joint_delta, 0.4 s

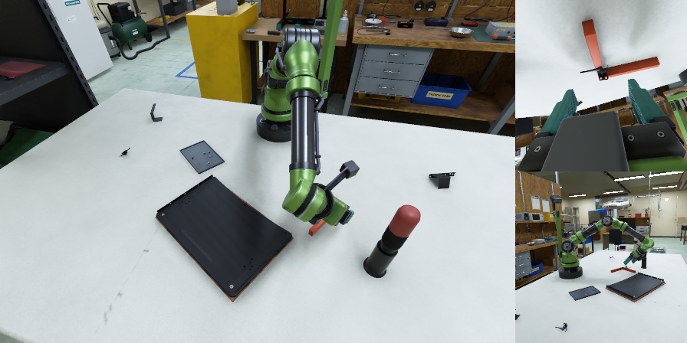R joints 25 54 -6 69 -7 115 -2, 424 -116 71, -24 65 -72, -96 -29 6, 81. Camera 678 -441 542, -65 33 -69, 47 88 -2

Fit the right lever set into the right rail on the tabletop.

R597688617295319827345500
